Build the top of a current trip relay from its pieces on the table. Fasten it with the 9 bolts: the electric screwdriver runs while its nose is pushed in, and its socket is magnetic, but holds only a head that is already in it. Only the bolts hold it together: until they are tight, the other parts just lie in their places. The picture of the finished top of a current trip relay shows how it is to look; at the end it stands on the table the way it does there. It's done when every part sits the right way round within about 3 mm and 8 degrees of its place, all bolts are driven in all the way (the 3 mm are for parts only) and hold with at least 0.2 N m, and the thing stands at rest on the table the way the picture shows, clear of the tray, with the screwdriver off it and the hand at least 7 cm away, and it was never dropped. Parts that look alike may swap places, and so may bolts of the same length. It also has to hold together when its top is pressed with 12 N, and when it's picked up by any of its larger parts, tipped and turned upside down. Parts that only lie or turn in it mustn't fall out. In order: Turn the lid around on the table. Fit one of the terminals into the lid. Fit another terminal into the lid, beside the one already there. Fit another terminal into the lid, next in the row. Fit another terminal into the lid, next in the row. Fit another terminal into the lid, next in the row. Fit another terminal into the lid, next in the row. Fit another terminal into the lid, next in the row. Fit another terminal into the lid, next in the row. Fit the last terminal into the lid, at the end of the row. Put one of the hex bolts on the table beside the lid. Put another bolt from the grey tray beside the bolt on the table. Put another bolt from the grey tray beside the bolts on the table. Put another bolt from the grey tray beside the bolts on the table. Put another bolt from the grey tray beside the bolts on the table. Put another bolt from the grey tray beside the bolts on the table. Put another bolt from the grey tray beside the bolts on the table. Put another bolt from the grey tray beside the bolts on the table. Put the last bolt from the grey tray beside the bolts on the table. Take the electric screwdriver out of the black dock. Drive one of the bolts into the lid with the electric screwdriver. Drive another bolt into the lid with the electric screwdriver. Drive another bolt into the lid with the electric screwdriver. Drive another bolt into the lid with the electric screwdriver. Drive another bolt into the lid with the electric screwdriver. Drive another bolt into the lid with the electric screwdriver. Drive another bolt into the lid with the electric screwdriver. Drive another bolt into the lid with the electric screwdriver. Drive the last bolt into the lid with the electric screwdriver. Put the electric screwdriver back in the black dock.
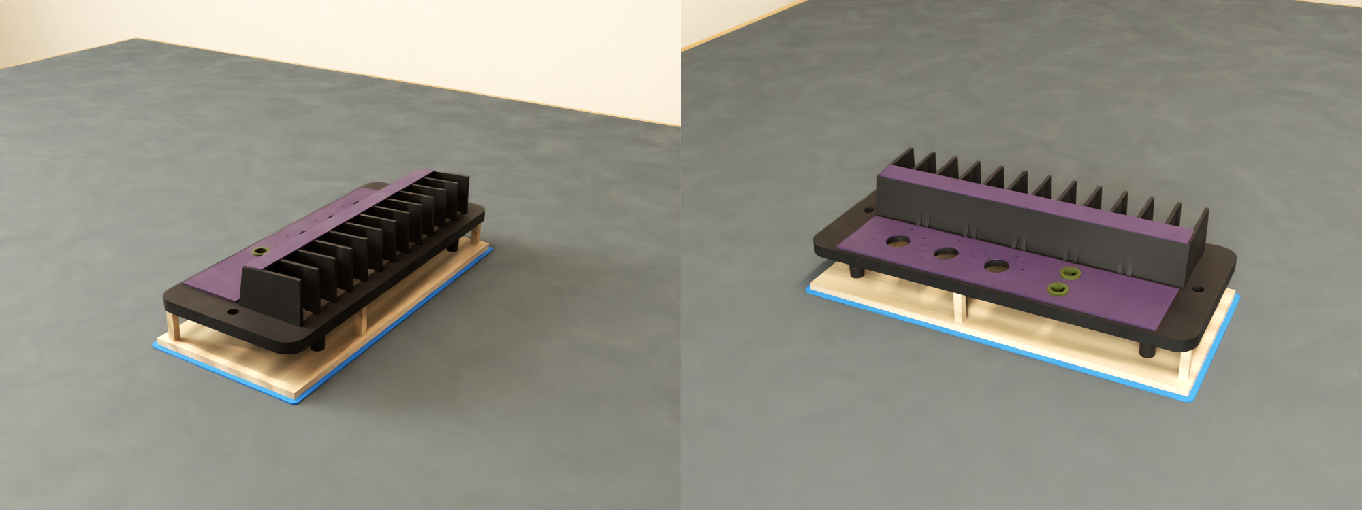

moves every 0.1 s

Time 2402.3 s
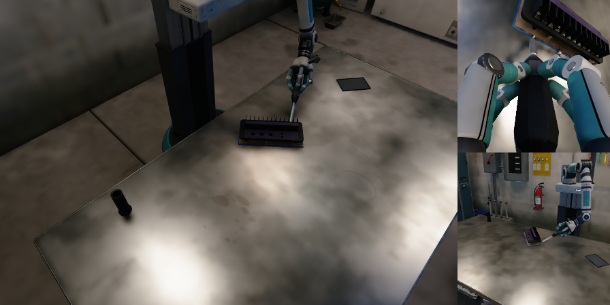C549 R577717531477555419412524541026t500480645i520495645m512518646r487518646l479494645e553587586

Rt497523485
Rt497523485
Rt497523485
Rt497523485
R499499501t497523485
Rt497523485i469507478
R499499501t497523485
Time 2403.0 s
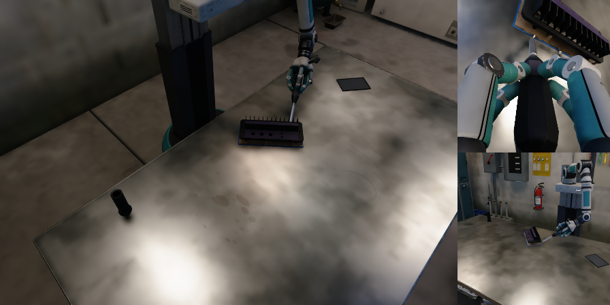C549 R577717532477555419412524541026t500480645i520495645m512518646r487518646l479494645e553588587

R499500501t497523485
Rt497523485
Rt497523485
R499498501t497523485m469471466l537519467
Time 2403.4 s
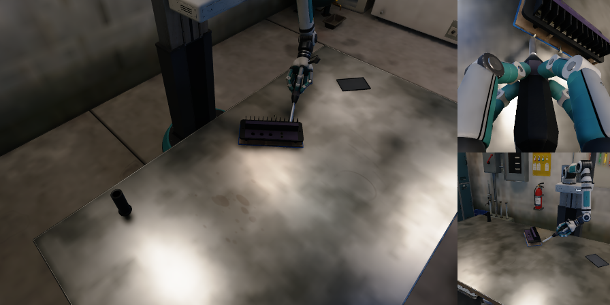C549 R577717532477555419412524541026t500480645i520495645m512518646r487518646l479494645e554588587

R499497502t497523485
Rt497523485
R499496501t497523485l536519468
R499496501t497523485
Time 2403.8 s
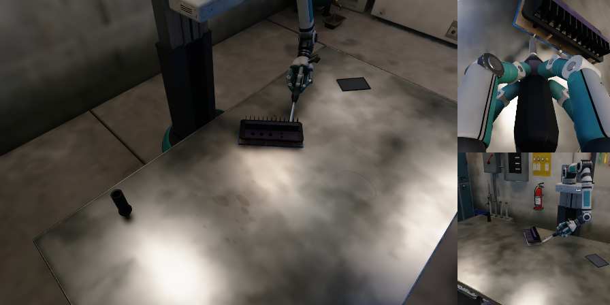C549 R577717532477555419412524541026t500480645i520494645m512518646r487518646l479494645e553588587

R500495501t497523485
R500495504499500500500t497523485
R501496508498500500500t497523485
R501497510t497523485l537519467
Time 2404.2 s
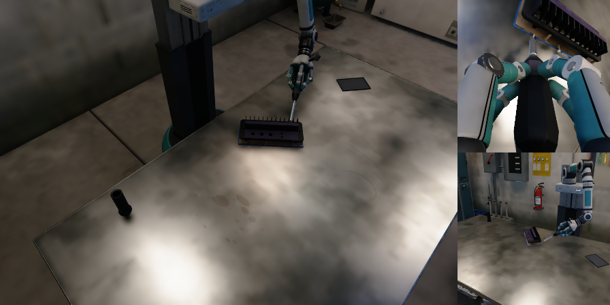C549 R577715535477553419412525541026t500480645i520494645m512518646r487518646l479494645e554587589

R501498509t497523485
R500499507t497523485
R499499506t497523485l536518468
R499499504t497523485
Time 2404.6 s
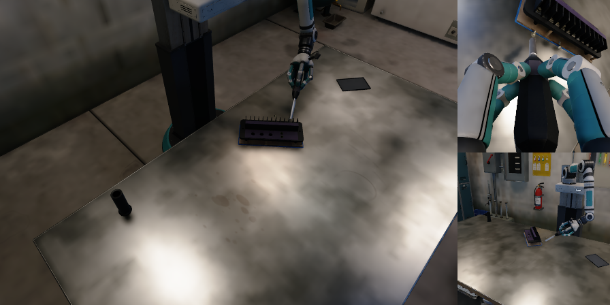C549 R578716538477553419412525541026t500480645i520494645m512518646r487518646l479494645e554587591

Rt497523485
Rt497523485l537519467
Rt497523485
Rt497523485
Rt497523485l536518468
Rt497523485
Rt497523485
Rt497523485l537519467
Rt497523485
Rt497523485
Rt497523485l536518468
Rt497523485
Rt497523485
Rt497523485l537519467
Rt497523485r527466463
Rt497523485
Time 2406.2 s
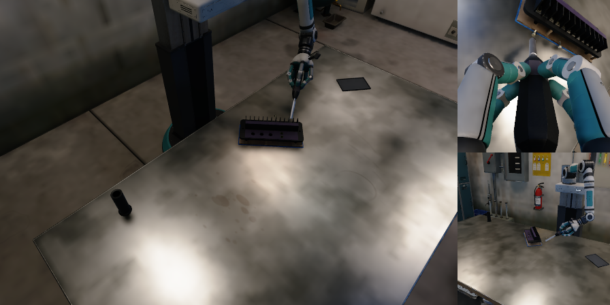C549 R578716538477553419412525541026t500480645i520494645m513518646r487518646l479494645e554588591

Rt497523485
Rt497523485
Rt497523485
Rt497523485
Rt497523485
Rt497523485
Rt497523485
Rt497523485
Rt497523485
Rt497523485l537518467
Rt497523485
Rt497523485
Rt497523485i469507479
Rt497523485
Rt497523485
Rt497523485
Rt497523485r526465463
Rt497523485
Rt497523485
Rt497523485
Rt497523485
Rt497523485
Rt497523485
Rt497523485m468472466
Rt497523485
Rt497523485
Rt497523485i469507478l537518468
Rt497523485
R499498499t497523485
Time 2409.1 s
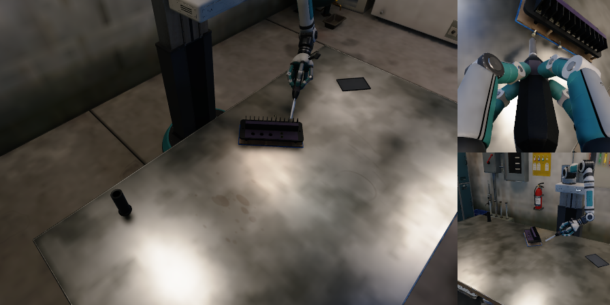C549 R578716538477553419412525541026t500480645i520494646m512518646r487518646l479494645e554588591

R500498496t497523485
R501497493t497523485l537519467
R501497490t497523485
R502497488t497523485
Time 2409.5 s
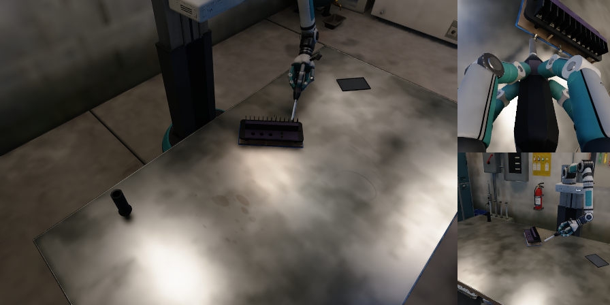C549 R579715534477553419412525541026t500480645i520494646m512518646r487518646l479494645e554588589

R502497487t497523485l536518468
R502497488t497523485
R501499490t497523485
R500502494t497523485l537519467
